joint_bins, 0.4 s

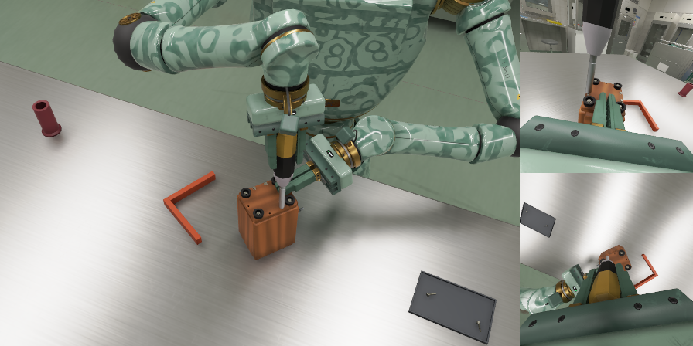R joints 103 22 -70 95 137 -133 98, 514 -68 293, 13 5 -99, 39 -92 0, 33. L joints 57 31 -79 120 5 -39 -112, 472 -70 157, 57 -80 -21, -82 -58 -1, 3. Torso joints 261. Base. Camera 1066 -32 933, -62 -9 -78, -14 99 0

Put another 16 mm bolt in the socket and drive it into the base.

127 128 128 129 127 129 128 0 128 128 128 128 128 128 128 15 128 128 128 128
